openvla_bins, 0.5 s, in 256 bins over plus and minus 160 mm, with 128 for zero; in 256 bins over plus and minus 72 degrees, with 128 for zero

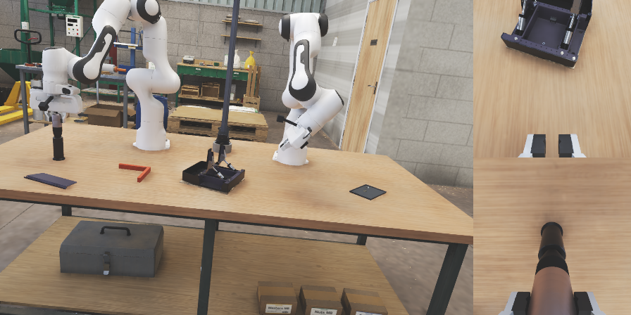R -739 -158 1434, -11 95 28, -99 -11 -1, 37. L 186 -43 1378, -72 66 23, 3 -30 95, 11. Camera 527, 10 -95 -30

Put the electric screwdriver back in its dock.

128 129 128 128 128 128 190 128 128 128 128 128 128 34
